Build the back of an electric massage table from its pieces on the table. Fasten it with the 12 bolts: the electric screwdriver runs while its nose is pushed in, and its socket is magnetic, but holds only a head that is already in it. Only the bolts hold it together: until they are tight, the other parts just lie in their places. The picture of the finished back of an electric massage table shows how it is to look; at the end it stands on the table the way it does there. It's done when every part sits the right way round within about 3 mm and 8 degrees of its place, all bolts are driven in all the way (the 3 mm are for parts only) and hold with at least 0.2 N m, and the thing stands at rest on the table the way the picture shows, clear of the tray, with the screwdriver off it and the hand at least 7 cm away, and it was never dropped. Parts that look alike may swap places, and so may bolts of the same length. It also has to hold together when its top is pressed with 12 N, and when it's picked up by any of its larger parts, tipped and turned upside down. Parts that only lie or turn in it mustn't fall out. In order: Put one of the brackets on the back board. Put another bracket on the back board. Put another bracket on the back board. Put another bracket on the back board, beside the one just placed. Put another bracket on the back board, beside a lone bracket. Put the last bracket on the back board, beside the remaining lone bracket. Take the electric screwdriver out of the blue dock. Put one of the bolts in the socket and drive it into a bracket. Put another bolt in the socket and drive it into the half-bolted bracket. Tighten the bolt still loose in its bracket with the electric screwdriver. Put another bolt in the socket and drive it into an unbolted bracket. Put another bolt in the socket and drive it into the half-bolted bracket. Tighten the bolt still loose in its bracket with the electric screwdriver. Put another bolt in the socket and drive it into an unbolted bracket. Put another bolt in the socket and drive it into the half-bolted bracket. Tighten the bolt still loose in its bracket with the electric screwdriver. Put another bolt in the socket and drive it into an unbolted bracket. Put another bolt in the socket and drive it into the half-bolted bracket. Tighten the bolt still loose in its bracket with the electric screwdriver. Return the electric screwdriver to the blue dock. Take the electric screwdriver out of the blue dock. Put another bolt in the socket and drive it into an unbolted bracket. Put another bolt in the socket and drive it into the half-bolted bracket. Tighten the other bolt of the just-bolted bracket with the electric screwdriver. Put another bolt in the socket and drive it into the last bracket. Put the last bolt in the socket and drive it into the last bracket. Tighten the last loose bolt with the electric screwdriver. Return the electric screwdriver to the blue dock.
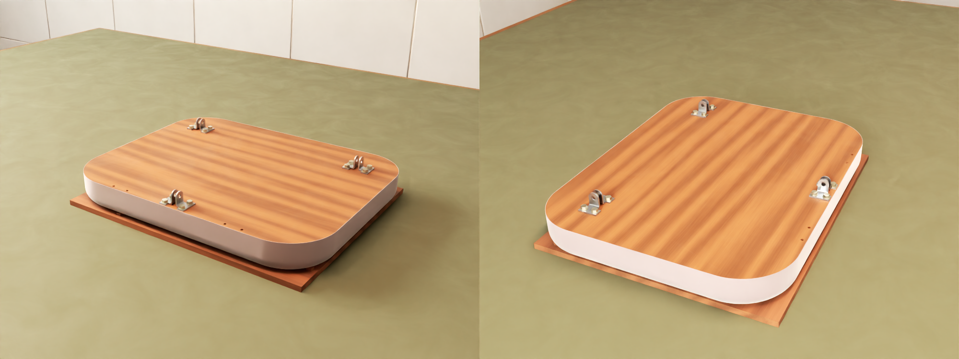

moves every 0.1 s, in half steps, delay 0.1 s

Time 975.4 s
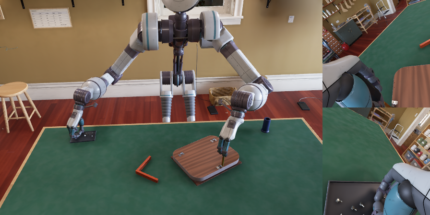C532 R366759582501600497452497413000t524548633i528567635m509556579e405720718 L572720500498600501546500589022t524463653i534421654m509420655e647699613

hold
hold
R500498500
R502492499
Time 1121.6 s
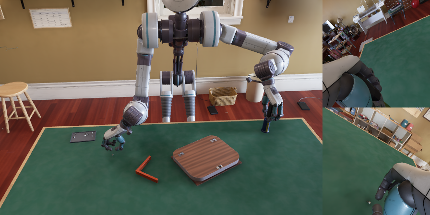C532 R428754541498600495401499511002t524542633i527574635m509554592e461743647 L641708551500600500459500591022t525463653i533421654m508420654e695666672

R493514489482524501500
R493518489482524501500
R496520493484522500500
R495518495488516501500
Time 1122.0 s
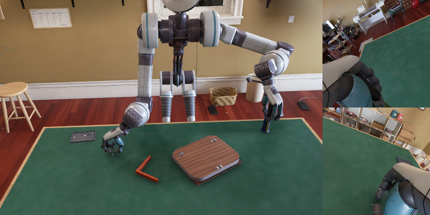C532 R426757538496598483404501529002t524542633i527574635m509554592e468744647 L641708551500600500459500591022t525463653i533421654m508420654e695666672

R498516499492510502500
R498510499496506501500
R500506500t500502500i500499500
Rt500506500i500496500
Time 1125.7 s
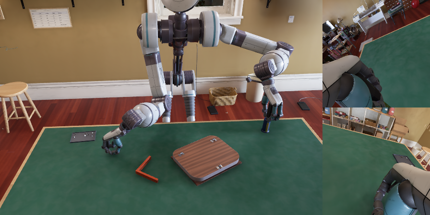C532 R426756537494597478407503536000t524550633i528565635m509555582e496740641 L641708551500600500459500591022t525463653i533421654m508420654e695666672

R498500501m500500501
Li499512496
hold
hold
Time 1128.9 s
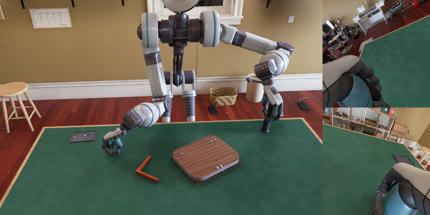C532 R426756537494597478407503536000t524550633i528565635m509555583e496740641 L641708551500600500459500591022t525463653i533421654m508420654e695666672

hold
hold
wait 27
Lt500474491i499513496
R500496500501496502500
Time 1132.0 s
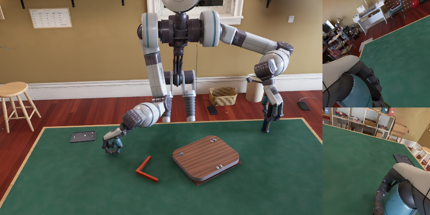C532 R426756537494597478407503536000t524550633i528565635m509555583e496740641 L641708551500600500459500591022t525463653i534421654m508420654e695666672

R502492499501490504500
R506484500502480506500
R510478499504474507500
R512470499505468509500
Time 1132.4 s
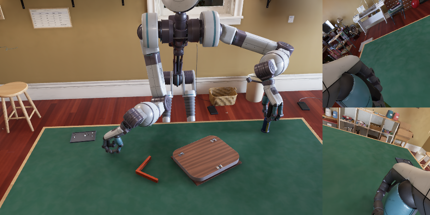C532 R427754537493598479403498524000t524550633i528565635m509555583e494742644 L641708551500600500459500591021t525463653i534421654m508420654e695666672

R516464498505464511500
R516462500506462513500
R518460499504462514500 L498496501
R518458497504462514500 L489490499501502502500
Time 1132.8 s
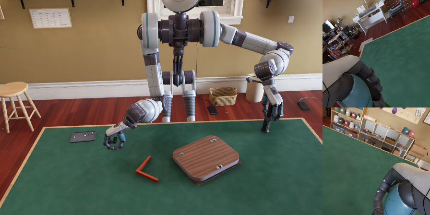C532 R430746537490598481401489498000t524550633i528565635m509555583e490744650 L641708551500600500459500591021t525463653i534421654m508420654e695666671

R520458497506462515500 L479484498501504504500
R520456497506464515500 L460476497502508506500
R520456499507464517500 L442468493502510508500
R520454499507464517500 L423460490503514512500
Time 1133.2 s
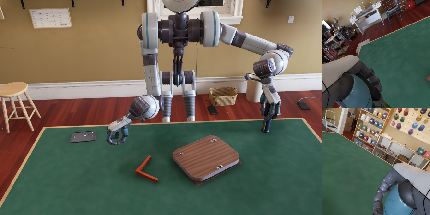C532 R434737536483597482407478472000t524550633i528565635m509555583e483746654 L634704550496600501464498593021t525463653i534421654m508420654e693670667

R520456499507464517500 L410458489504516514500
R520458497505466517500 L404458489504518514500
R520458499505466519500 L402460490502518514500
R520460499505466519500 L401462488502520514500
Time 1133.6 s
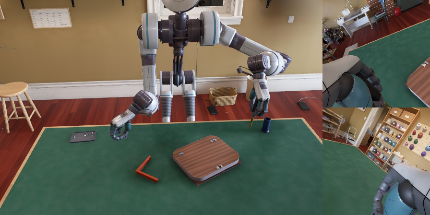C532 R438729536476595481418469451000t524550633i528565635m509555583e478747657 L617697549488599504474493596021t525463653i534421654m508420654e688677658

R522462498505466519500 L401464488502520514500
R520466499506466521500 L401464488501522512500
R520468499506466521500 L401464488501522510500
R522472498506468523500 L399466488501524510500
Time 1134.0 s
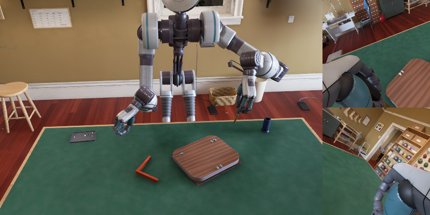C532 R442721535466591479438461432000t524550633i528565635m509555583e468747659 L596690546480598507489491599021t525463653i534421654m508420654e679685643

R521474500504468524500 L399468488499524511500
R523480500504468524500 L399470488498524509500
R523484500502468524500 L400468490498524509500
R520488499502470524500 L397468489498526507500
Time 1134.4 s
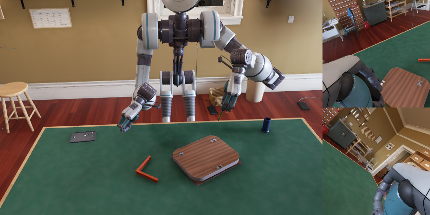C532 R446716535455585473462455419000t524550633i528565635m509555583e458746662 L575683544476596510507491599021t525463653i534421654m508420654e668689628

R521492500502470524500 L397472489498526507500
R523494500503470526500 L397472489495526505500
R521498500501470527500 L397474489495526505500
R521502500501470527500 L397472489495528504500
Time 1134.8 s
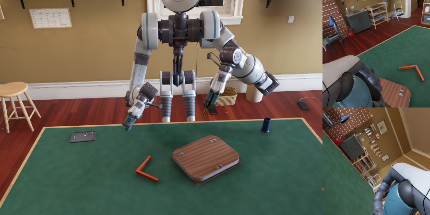C532 R451714535446576465489452413000t524550633i528565635m509555583e446745666 L554678542474596513525494597021t525463653i534421654m508420654e655691613

R521506500501470527500 L395474489494528502500
R523508500499472527500 L395476489494526502500
R521510500497472528500 L394480490494526502500
R521510500498472530500 L395480489492528500500
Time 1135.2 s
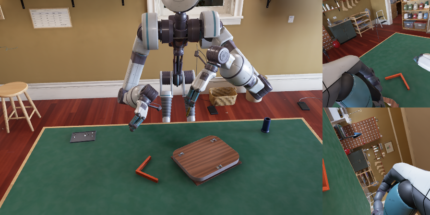C532 R456715534439563452520453414000t524550633i528565635m509555583e431741673 L530673539477596515546497589021t525463653i534422654m508420654e636690597

R521508500498472530500 L394480490491528498500
R521510500496472530500 L394484490491528496500
R521510500493472529500 L394488490491528496500
R523510500493474529500 L394492490491526496500
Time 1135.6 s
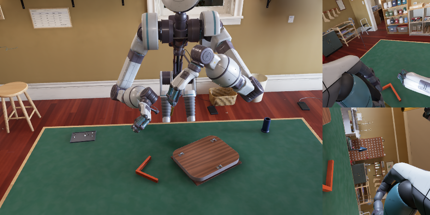C532 R460716534437550440542458420000t524550633i528565635m509555583e422737675 L511670537482597514561500579021t524462653i535422654m508420654e623687588

R523508500494474531500 L392494490491526496500
R523508500492474531500 L394502490490526494500
R521504500491476529500 L395510489488526493500
R519504501491478527500 L400526492487526491500
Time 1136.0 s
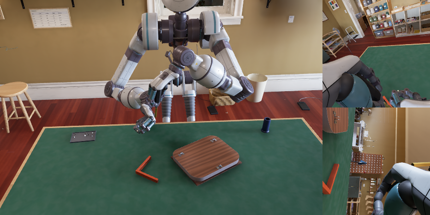C532 R465717533440533427564466431000t524550633i528565635m509555583e412731678 L489670535488599511575501566021t524462653i535422654m508420654e606682580

R518502499490480525500 L409538494487526491500
R515504500493484519500 L428548495490522492500
R508504500495488512500 L447548496490518494500
L470542498491514496500
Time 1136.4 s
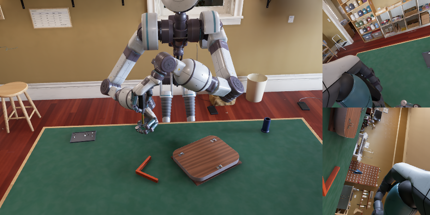C532 R468717533446519418577474442000t524550633i528565635m509555583e405726679 L471680534497600504586500551021t524462653i535422654m508420654e590680577

R502500499499496502500 L485530500493510498500
L496514499
hold
hold
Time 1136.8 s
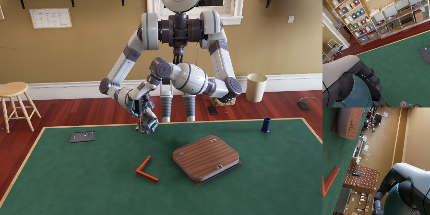C532 R469717533447518417579474444000t524550633i528565635m509555583e404726679 L469684533498600502588501547021t524462653i535422654m508420654e589681577

hold
Re660596583 Le484522511
hold
hold
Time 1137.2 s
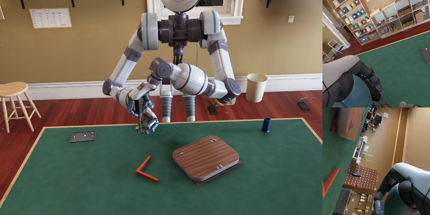C532 R469717532447519417579475444000t524550633i528565635m509555583e408729681 L469684533498600502588501547021t524462653i535422654m508420654e588683578

hold
hold
hold
hold
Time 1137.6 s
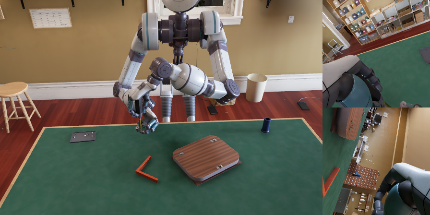C532 R469717533447518417579474444000t524550633i528565635m509555583e424738689 L469684533498600502588501547021t524462653i535422654m508420654e587684579

hold
hold
hold
hold
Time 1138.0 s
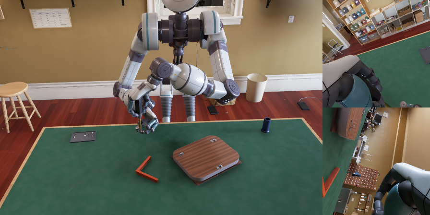C532 R469717533447518417579474444000t524550633i528565635m509555583e424738689 L469684533498600502588501547021t524462653i535422654m508420654e587684579

hold
hold
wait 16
Rt501503498
hold
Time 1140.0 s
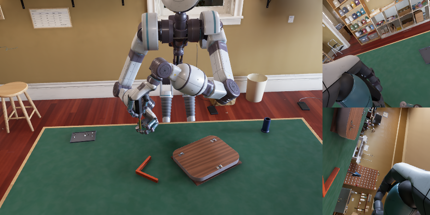C532 R469717533447518417579474444000t524550633i528565635m509555583e424738689 L469684533498600502588501547021t524462653i535422654m508420654e587685579

hold
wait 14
Ri500498500 L501502502
L503506503500498500500
L505512503500496500500
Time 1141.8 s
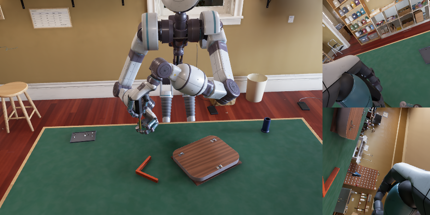C532 R469717533447518417579474444000t524550633i528565635m509555583e424738689 L469685533498600502588501547021t524462653i535422654m508420654e587685579

L505514503500494500500
L503512503
L501508502500496500500
L498504501
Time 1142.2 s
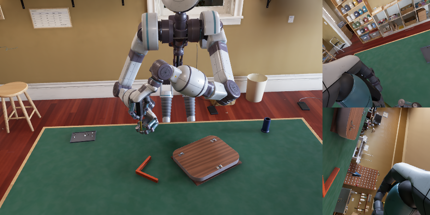C532 R469717533447518417579474444000t524549633i528565635m509555583e424738689 L470688534498600502587501550021t524462653i535422654m508420654e588687580

L500504500
hold
L501500502
L501500502498496501500
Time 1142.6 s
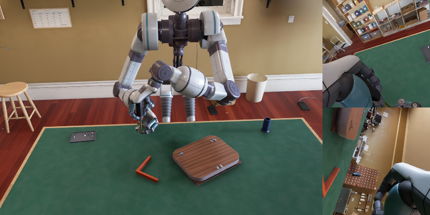C532 R469717533447518417579474444000t524549633i528565635m509555583e424738689 L470689534498600502586501551021t524462653i535422654m508420654e588687580

L500500500500490500500
L500500500500486500500
L501498502500486500500
L501500502499496498500
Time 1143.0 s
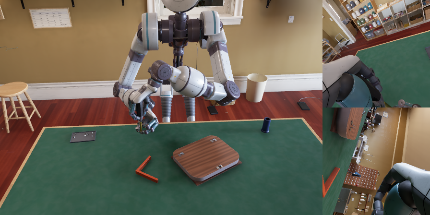C532 R469717533447518417579474444000t525549633i528565635m509555583e424738690 L470689534498600501582501557021t524462653i535422654m508420654e588688581

L499498502499508498500
L498500501500518500500
L499500498500522500500
L501500496500522500500
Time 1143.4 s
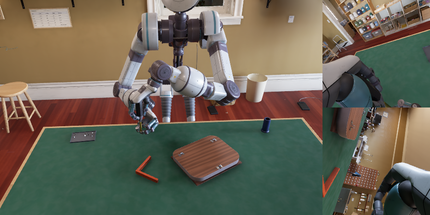C532 R469717533447518417579474444000t525549633i528565635m509555583e424738690 L470689534498600501587501549021t525462653i535422654m508420654e588688580

L501496498500518500500
Ri500498499 L502498499500506500500
Rt501504498m500500499 L502498501500496500500
Rt501505497i501497498m500501498 L501498502500488500500
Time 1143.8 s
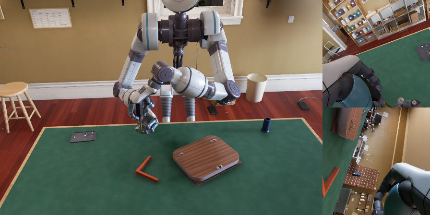C532 R469717533447518417579474444000t525549633i528565635m509555583e424738689 L470689534499600501590501544021t525462653i535422654m508420654e588687580

Rm500501497 L501498502500486500500
Rm500501497 L499498502500490500500
Rt500503498i500498499m500500499 L499496502
Rm500499501 L500494500500498500500
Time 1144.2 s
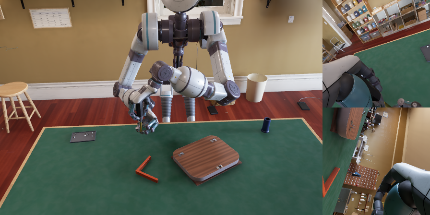C532 R469717533447518417579474444000t525549633i528565635m509556580e424738690 L470689534498600502586501550021t524462653i535422654m508420654e588688580

Rm500499502 L500490500
Rm500500502 L500486500
Rm500500502 L500482500
Rt500503499i500497499 L499482498
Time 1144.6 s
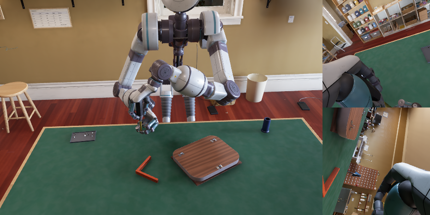C532 R469717533447518417579474444000t524550632i528565635m509555582e424738689 L470687534498600501586501551021t524462653i535422654m508420654e588687580

Rt501504499m500500499 L499482496
Ri501496498 L499484498
Rt501505498m500501497 L499488498
hold
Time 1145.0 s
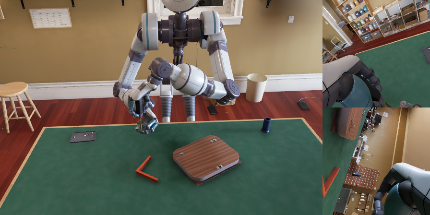C532 R469717533447518417579474444000t524550633i528565635m509555581e424738689 L470684533498600502586501551021t524462653i535422654m508420654e587685579

L500496500
Rm500500499
hold
Le462540521
hold
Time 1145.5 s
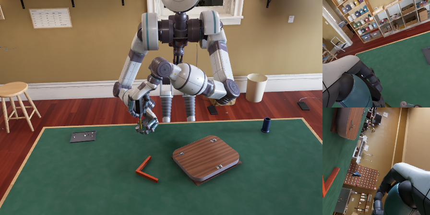C532 R469717533447518417579474444000t524550633i528565635m509556579e424738689 L470684533498600501586501551021t524462653i535422654m508420654e584687580

hold
hold
hold
hold
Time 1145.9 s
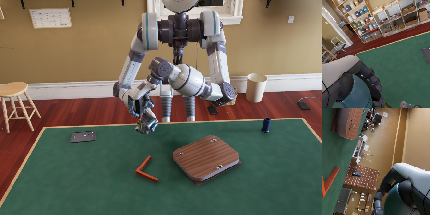C532 R469717533447518417579474444000t524550633i528565635m509556579e424738689 L470684533498600502586501551021t524462653i535422654m508420654e582690581

hold
hold
hold
hold
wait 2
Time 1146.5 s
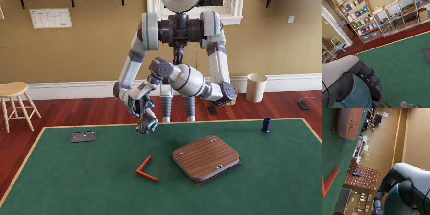C532 R469717533447518417579474444000t524550633i528565635m509556579e424738689 L470684533498600502586501551021t524462653i535422654m508420654e582690581

hold
hold
hold
hold
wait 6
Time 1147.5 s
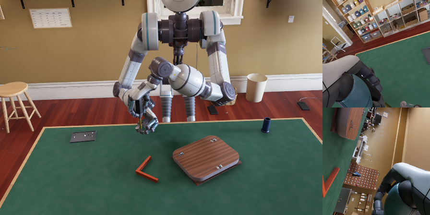C532 R469717533447518417579474444000t524550633i528565635m509556579e424738689 L470684533498600502586501551021t524462653i535422654m508420654e582690581

hold
hold
hold
hold
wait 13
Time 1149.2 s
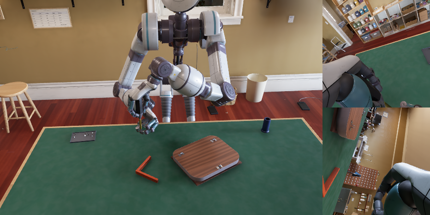C532 R469717533447518417579474444000t524550633i528565635m509556579e424738689 L470684533498600502586501551021t524462653i535422654m508420654e582690581

hold
hold
hold
hold
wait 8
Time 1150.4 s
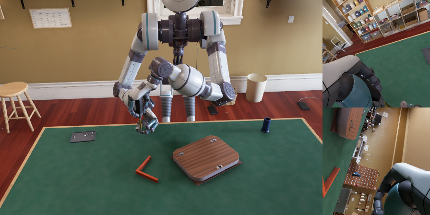C532 R469717533447518417579474444000t524550633i528565635m509556579e424738689 L470684533498600502586501551021t524462653i535422654m508420654e582690581

hold
hold
hold
hold
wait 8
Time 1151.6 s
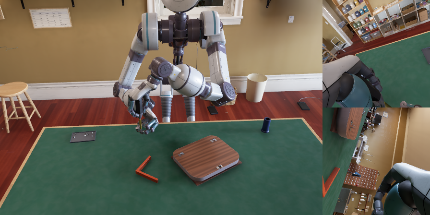C532 R469717533447518417579474444000t524550633i528565635m509556579e424738689 L470684533498600502586501551021t524462653i535422654m508420654e582690581

hold
hold
hold
hold
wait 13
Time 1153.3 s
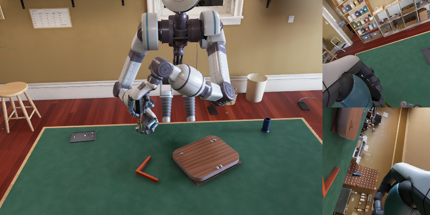C532 R469717533447518417579474444000t524550633i528565635m509556579e424738689 L470684533498600502586501551021t524462653i535422654m508420654e582690581

hold
hold
hold
hold
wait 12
